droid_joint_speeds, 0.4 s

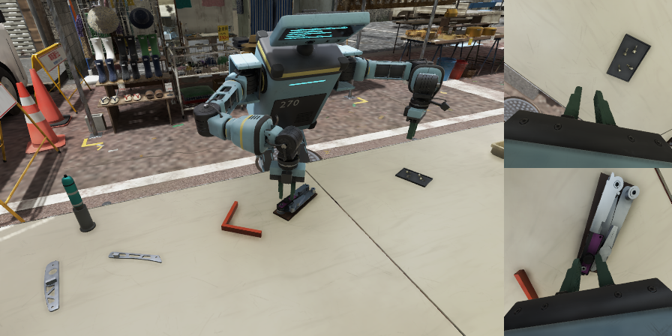R joints 108 45 -82 91 81 -89 -105, 562 -266 819, 0 0 -100, 50 87 0, 26. L joints 115 67 -81 115 90 -94 80, 456 340 893, 0 0 -100, 53 -85 0, 24. Torso joints 356. Base. Camera 1271 -613 1413, -81 26 -52, 32 95 -3

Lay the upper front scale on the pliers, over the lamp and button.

[0.10, 0.01, 0.07, 0.03, 0.07, -0.14, 0.01, 0.76, 0.00, 0.00, 0.00, 0.00, 0.00, 0.00, 0.00, 0.78, 0.000, 0.000, 0.000, 0.000]
